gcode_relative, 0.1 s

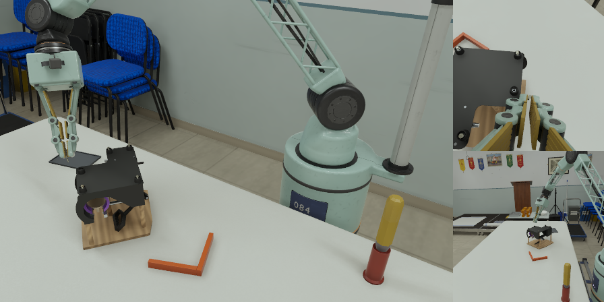R 617 -490 979, 34 40 -85, 76 -64 0, 5. Base. Camera 1098 312 1461, -73 -47 -49, -55 83 2

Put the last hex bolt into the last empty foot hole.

G91 G1 X-2.8 Y7.8 Z-1.0 A-0.1 B-0.7 C0.0 S0.4
